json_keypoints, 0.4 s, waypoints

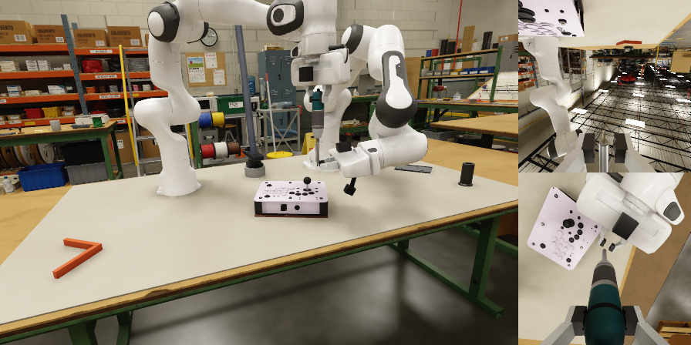R 560 23 1132, 0 0 -100, 98 17 0, 34. L 566 39 943, -34 -93 -15, 94 -35 0, 17. Camera 1278 -384 1172, -91 29 -29, 32 95 -5
{"right": {"points": [560.7, 23.3, 1251.6, 534.0, 18.3, 1131.7, 586.8, 27.6, 1131.6]}, "left": {"points": [607.2, 150.0, 960.9, 583.4, 32.2, 943.4, 548.7, 45.0, 943.5]}}

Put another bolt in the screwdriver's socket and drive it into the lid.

{"right": {"points": [535.5, 16.8, 1244.8, 525.4, 14.7, 1124.8, 545.1, 18.2, 1124.8]}, "left": {"points": [606.6, 209.6, 969.5, 582.6, 92.8, 945.4, 545.7, 107.9, 942.1]}}
